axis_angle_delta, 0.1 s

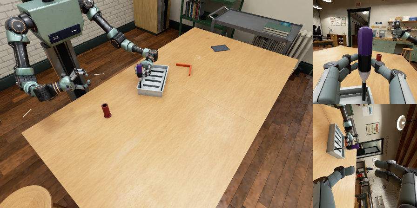R 584 -155 276, 35 94 4, 11 -8 99, 40, tips 0 -29 129, 12 28 131, -12 28 131. L 671 145 170, 33 -94 2, -94 -33 1, 24, tips 0 20 146, 12 -21 146, -12 -21 146. Base. Camera 1371 -516 877, -45 53 -72, 77 64 -1

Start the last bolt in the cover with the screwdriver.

right rotation: -1.00 0.09 0.04 0.1; gripper: 4.1; thumb: 0.0 0.0 0.0; index: 0.0 0.0 0.0; middle: 0.0 0.0 0.0
left position: 0.1 0.0 0.1; rotation: -0.03 -1.00 0.03 0.4; gripper: 0.9; thumb: 0.0 -2.3 -1.0; index: 0.0 2.0 -0.7; middle: 0.0 1.5 -0.5
base: 0.0 0.0 0.0
